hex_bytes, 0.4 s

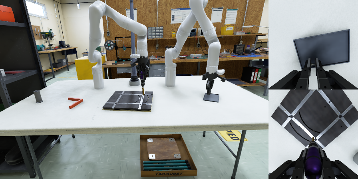R 50 266 1038, 0 100 -1, -58 1 81, 31. L 534 393 1025, 0 100 0, -65 0 -76, 12. Camera 430, -1 33 94, 100 4 0

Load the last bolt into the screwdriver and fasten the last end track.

800800800800800800C0C8317FD84B7F780351DE50
